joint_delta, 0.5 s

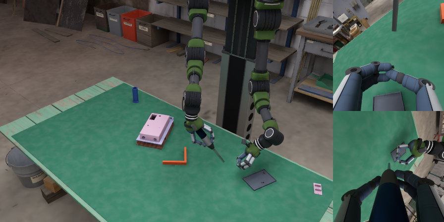R joints -37 53 33 -3 -73 -94, 597 262 235, -27 56 -78, -62 52 58, 26, tips 0 -22 145, 12 21 146, -12 21 146. L joints 44 2 79 42 -93 -19, 509 401 93, 83 -15 -54, -45 -75 -48, 0, tips 0 3 128, 12 -3 130, -12 -3 130. Torso joints 734. Base. Camera 1633 961 1231, -61 -57 -55, -68 73 -1

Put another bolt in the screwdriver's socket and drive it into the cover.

R500499503500498500485t500520493i500484494m500484495 L493508499569461658500t500497498i500503498m500504498 B500500500
